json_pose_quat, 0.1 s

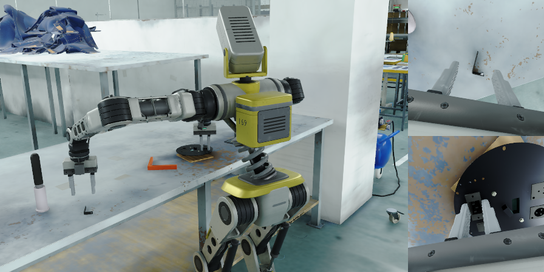R 518 -98 40, 1 -1 -100, 49 87 0, 21. L 234 567 75, 1 1 -100, -34 -94 -1, 58. Base. Camera -1167 860 649, 84 -47 -27, -50 -87 -3
{"right": {"position": [0.518, -0.098, 0.040], "rotation": [0.004, 0.253, 0.968, -0.002], "gripper": 0.021}, "left": {"position": [0.234, 0.567, 0.075], "rotation": [0.004, -0.985, 0.171, -0.003], "gripper": 0.058}, "base": [0.000, 0.000, 0.000]}

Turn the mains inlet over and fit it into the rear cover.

{"right": {"position": [0.518, -0.098, 0.039], "gripper": 0.035}}
